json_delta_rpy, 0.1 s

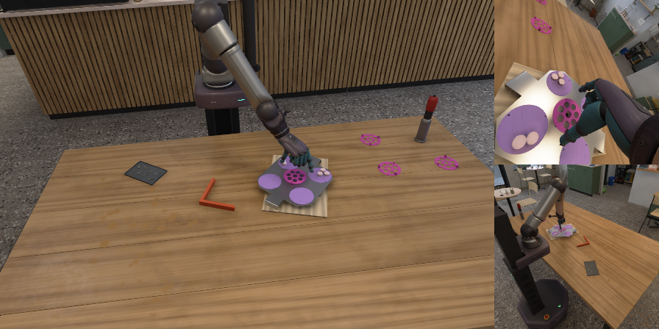R 490 257 81, 3 -1 -100, 61 79 1, 72, tips 15 -12 123, 15 106 123, 6 43 74, -10 40 66, -21 39 60. Base. Camera 1452 13 877, -78 5 -62, 10 99 -4

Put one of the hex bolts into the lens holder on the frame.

{"arm": {"position": {"x": -0.8, "y": -3.6, "z": 0.0}, "rotation": {"roll": -0.1, "pitch": 0.8, "yaw": -0.5}}}
